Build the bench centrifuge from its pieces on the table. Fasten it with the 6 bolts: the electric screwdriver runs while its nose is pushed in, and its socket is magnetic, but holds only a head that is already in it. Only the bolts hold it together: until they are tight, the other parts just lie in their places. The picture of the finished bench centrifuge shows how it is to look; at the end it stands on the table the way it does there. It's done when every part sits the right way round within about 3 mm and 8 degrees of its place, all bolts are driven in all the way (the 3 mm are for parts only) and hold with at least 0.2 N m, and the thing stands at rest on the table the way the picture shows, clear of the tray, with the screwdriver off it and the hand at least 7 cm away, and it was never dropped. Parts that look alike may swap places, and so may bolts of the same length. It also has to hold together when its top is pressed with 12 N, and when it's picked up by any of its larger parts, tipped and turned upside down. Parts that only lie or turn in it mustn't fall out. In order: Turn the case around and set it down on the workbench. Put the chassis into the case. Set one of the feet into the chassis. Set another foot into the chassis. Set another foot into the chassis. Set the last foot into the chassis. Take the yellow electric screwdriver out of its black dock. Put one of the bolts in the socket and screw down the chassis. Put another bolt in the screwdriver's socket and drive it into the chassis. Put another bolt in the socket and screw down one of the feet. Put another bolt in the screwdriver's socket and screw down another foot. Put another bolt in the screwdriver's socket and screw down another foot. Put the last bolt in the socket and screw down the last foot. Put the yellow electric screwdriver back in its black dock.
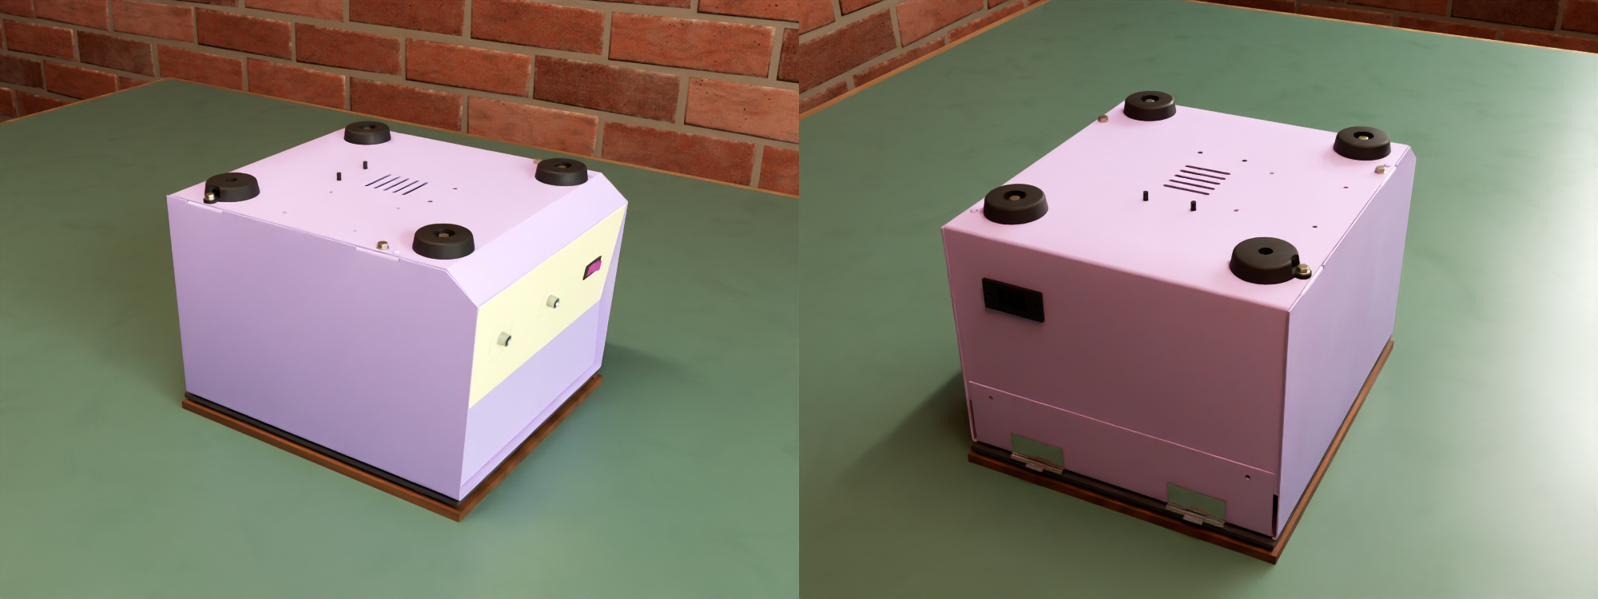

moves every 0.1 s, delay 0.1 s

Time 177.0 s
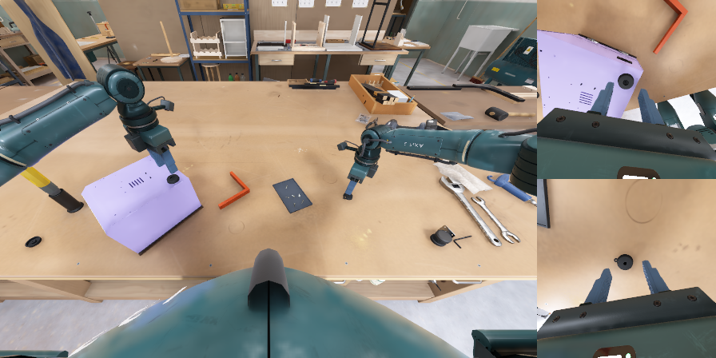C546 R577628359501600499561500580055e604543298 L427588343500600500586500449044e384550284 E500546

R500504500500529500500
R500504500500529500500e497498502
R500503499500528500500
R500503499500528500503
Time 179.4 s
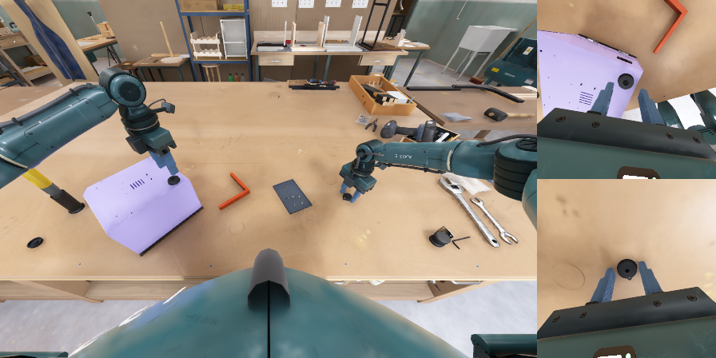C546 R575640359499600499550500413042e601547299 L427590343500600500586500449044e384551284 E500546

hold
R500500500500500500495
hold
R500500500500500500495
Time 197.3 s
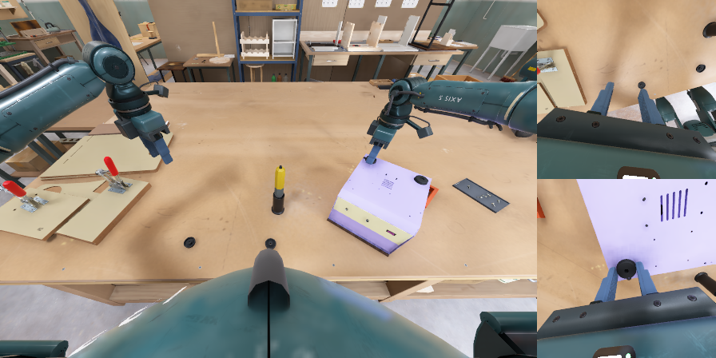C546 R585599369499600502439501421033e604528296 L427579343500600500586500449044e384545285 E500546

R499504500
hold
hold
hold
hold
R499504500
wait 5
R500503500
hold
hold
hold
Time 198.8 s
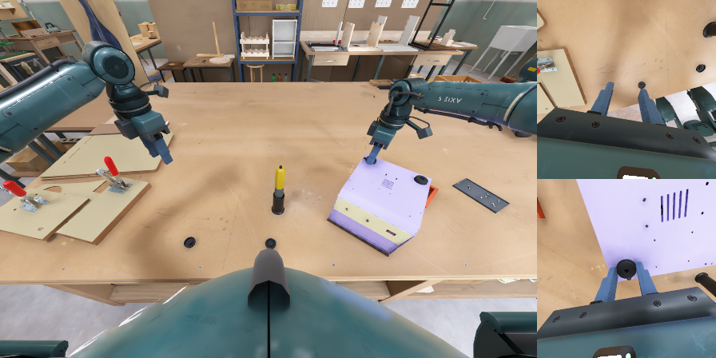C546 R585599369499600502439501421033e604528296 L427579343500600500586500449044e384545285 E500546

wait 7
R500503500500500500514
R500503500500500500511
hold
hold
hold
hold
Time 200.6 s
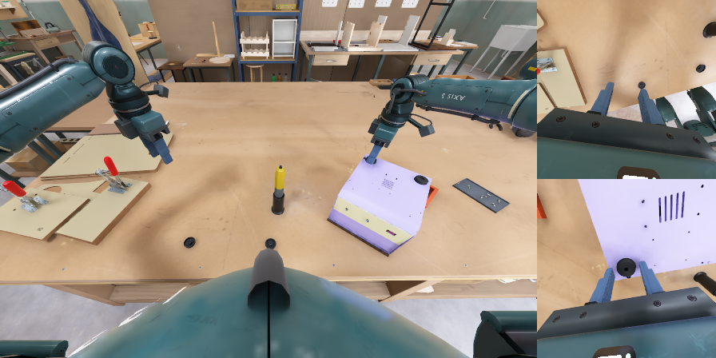C546 R585596368499600502439501421044e605527295 L427579343500600500586500449044e384545285 E500546

R500477500
R500490500
hold
hold
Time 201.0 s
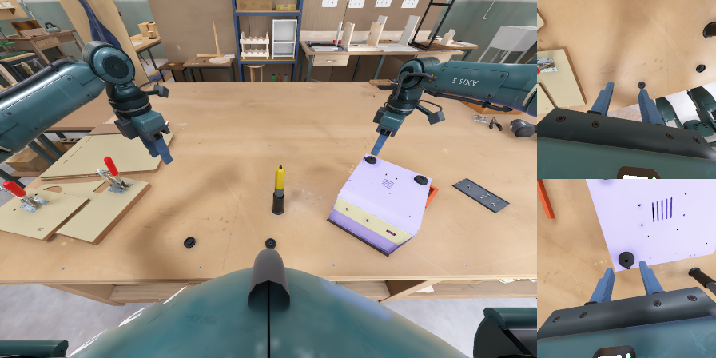C546 R585589368499600502439501421044e605524295 L427579343500600500586500449044e384545285 E500546

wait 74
L500500500500500500505
L502506494500496500500
L504514487500490500500
L506523480500484500500
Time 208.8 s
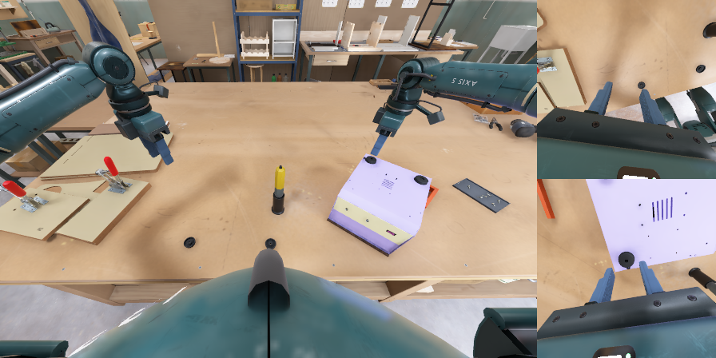C546 R585589368499600502439501421044e605524295 L428580342500600500587500451049e384545285 E500546

L507530474500479500503
L508533471500476500500
L508534470499475500504
L508535471499476500500
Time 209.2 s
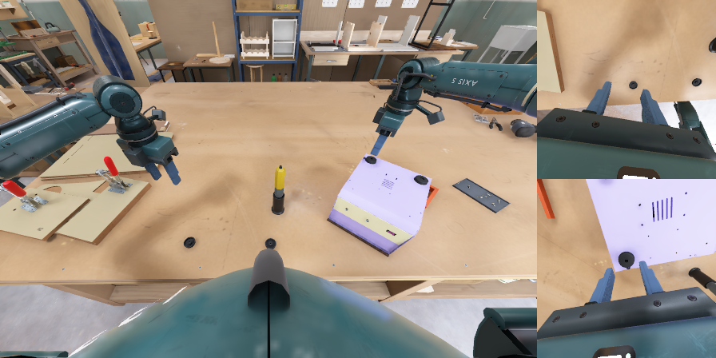C546 R585589368499600502439501421044e605524295 L431592331500600501597500477052e380550279 E500546

L507535472500476500500
L507537472500476500500
L507538474500476500500e495508487
L507540476500476499500
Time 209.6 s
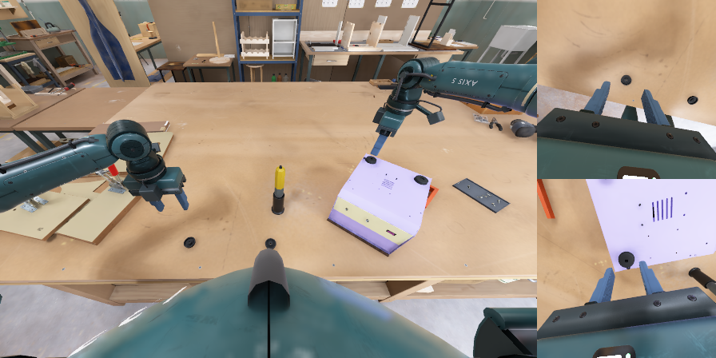C546 R585589368499600502439501421044e605524295 L434607319499600500599501513056e377555272 E500546

L506539479500476499505
L505534484499479500500
L503527490499484500497
L501516496500491500500
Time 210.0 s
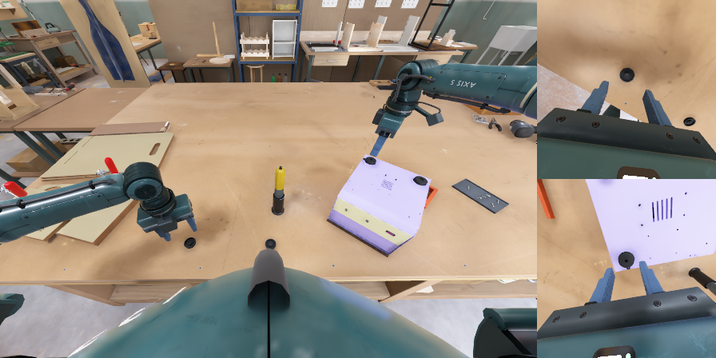C546 R585590368499600502439501421044e605524295 L437624310500600500589500545061e376561268 E500546

hold
hold
L500500500500500500500
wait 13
L500501500500500500495
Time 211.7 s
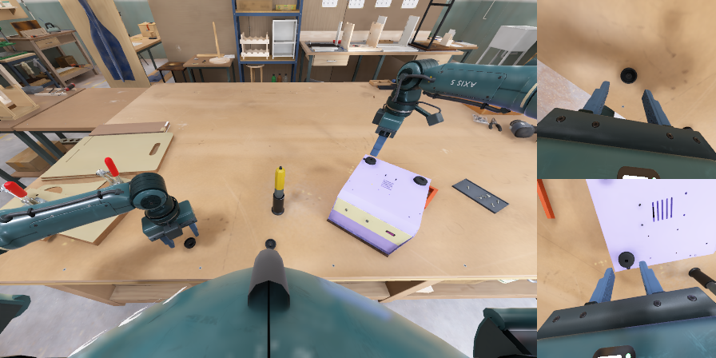C546 R585590368499600502439501421044e605524295 L437628308500600500585500552058e376562268 E500546

L499512503
L499524506500500500495
L499526506
L500521504500500500497
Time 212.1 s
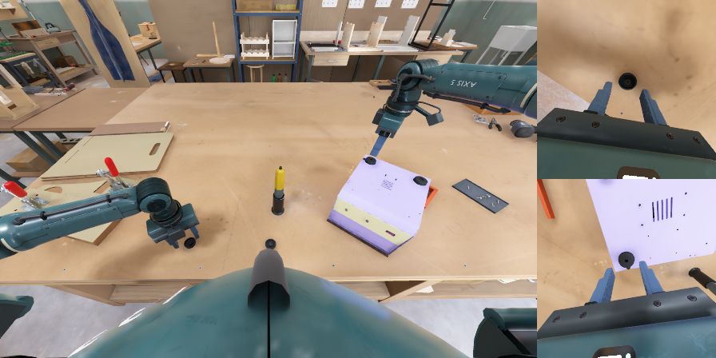C546 R585590368499600502439501421044e605524295 L437635310500600499585501553050e377564268 E500546

L499516502
L500512500
L500506500
hold
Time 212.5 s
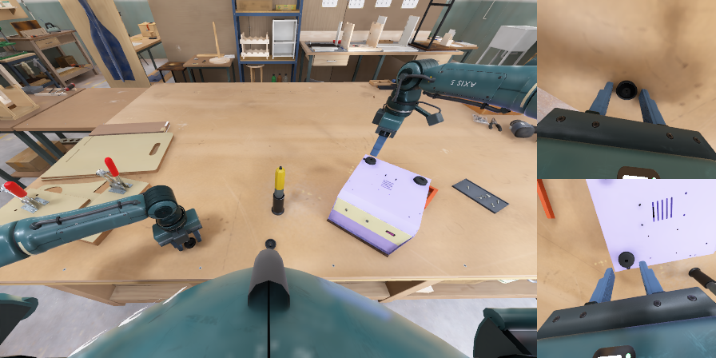C546 R585590368499600502439501421044e605524295 L437641311500600499585501552047e379567268 E500546

hold
L500500500501500500495
hold
L500500499500500500495
hold
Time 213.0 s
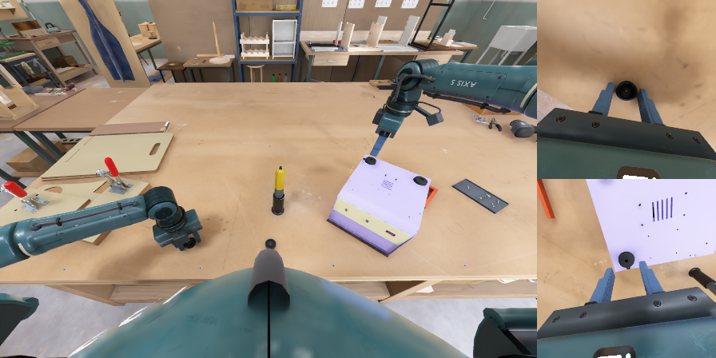C546 R585590368499600502439501421044e605524295 L437641311500600500585500552042e378568268 E500546

L500500500500500500495
hold
L500500500500500500495
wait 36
R497498499500499502500 L502497501500500498500
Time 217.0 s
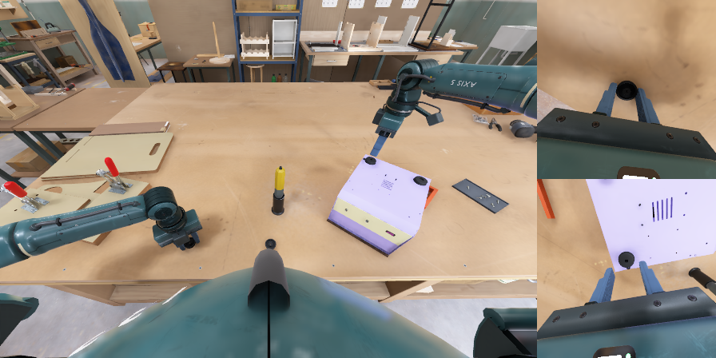C546 R585590368499600502439501421044e605524295 L437641311500600500585500552034e378568268 E500546

R491491497502497507500 L507487502502502493500
R483485493504496513505 L513474504504504487500
R473480489507494519500 L521462507505505481500
R465479485508492523503 L529456510506506476500
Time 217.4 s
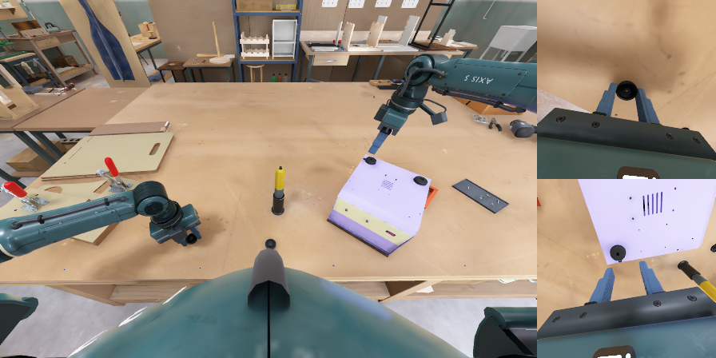C546 R579585366486599505443496418049e608524292 L441634312513599504586487549034e376565266 E500546

R460481483509491525500 L535455512507507474500
R458485482508491525500 L538457513507507474500e496491498
R456488481508491526500 L540459515507507474500
R455489481508491526503 L540461516507507474500
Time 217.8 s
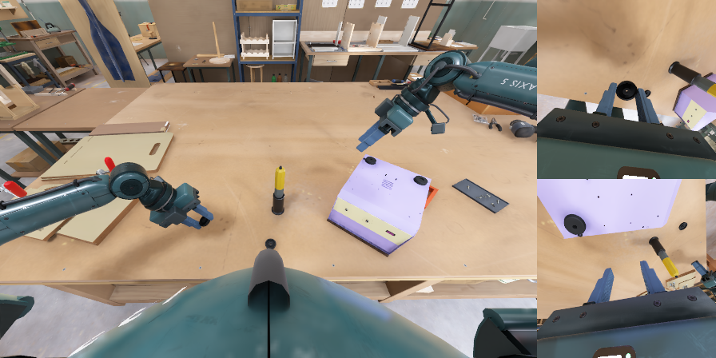C546 R562577359451586513457489410048e618527283 L456615318549587510579451537034e373560263 E500546

R455490480508491526500 L540461515507507475500
R456491480508491526500 L539461514507507475500
R456493479509491526500 L539461513507507474500
R456493479509491526500 L538461514507507474500
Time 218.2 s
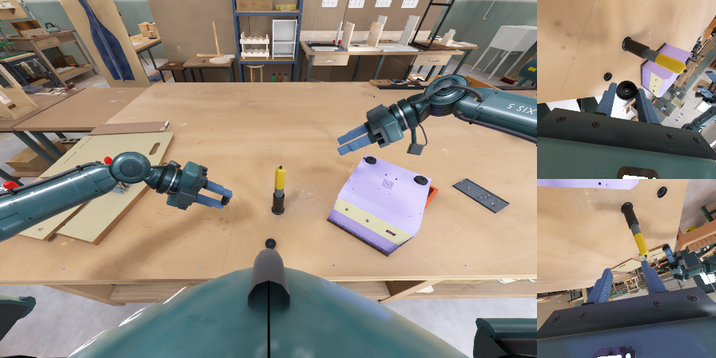C546 R543572350421560513474487404051e623535277 L474598324578562511558422523034e375562266 E500546

R457492480508492526500e501521499 L539461513507507474500
R457492481508491526500 L540461514507507474500e525528518
R458493481508491525500e493530507 L539461513507507475500
R461494483508492524500 L536463512506506476500
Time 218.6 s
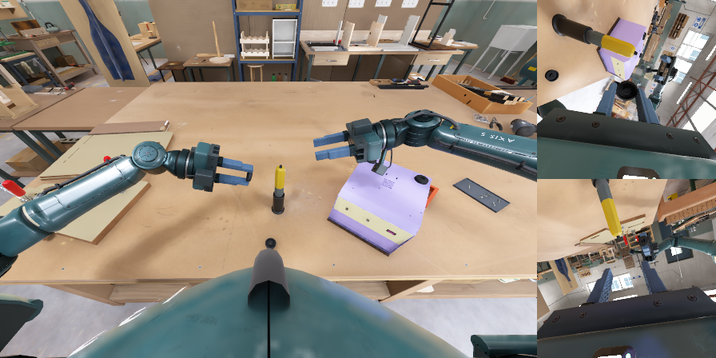C546 R525568341403525507491493401051e623544276 L491581330596527507526404509034e383573273 E500546

R468496486507494520500 L530471510505505480500
R477496492505496514500 L520478507504503486500
R488498495503497508500 L510488503502502493500
hold
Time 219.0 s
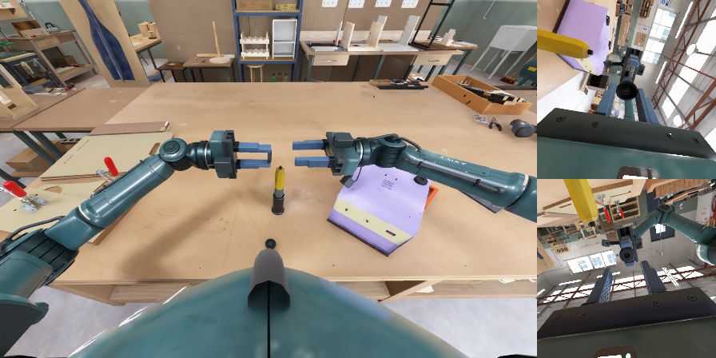C546 R513566336400499500500500400051e619557280 L502570334600501501501400501034e396584279 E500546

R500500500500500500500 L500500500
hold
hold
hold
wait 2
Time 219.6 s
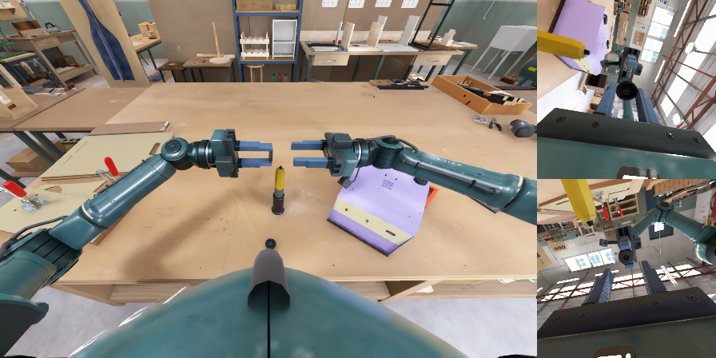C546 R513566336400499499501501400051e618558280 L502569334600501501501400501034e397584279 E500546

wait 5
R498500500
R491501499
R483502499500500500503
R477502500
R475502501500500500495
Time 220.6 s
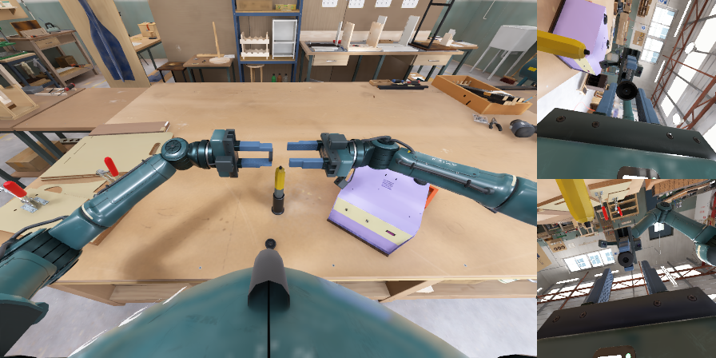C546 R510567335400499499501501400054e617559282 L502569334600501501501400501034e397584280 E500546

R479501501
R486500500
R491500500
R494500500
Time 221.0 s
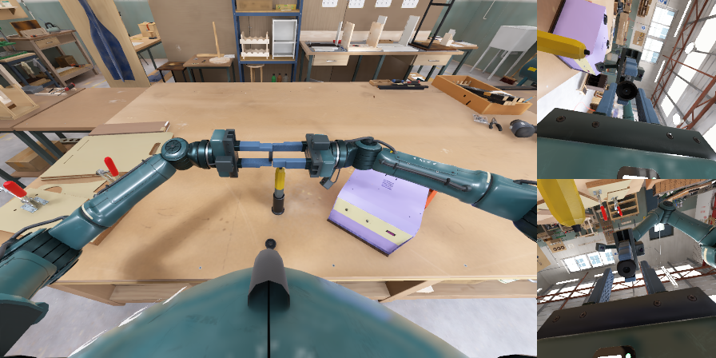C546 R501567335400498499501501400049e612560286 L502569334600501501501400502034e397584279 E500546

hold
hold
R500500500500500500495
hold
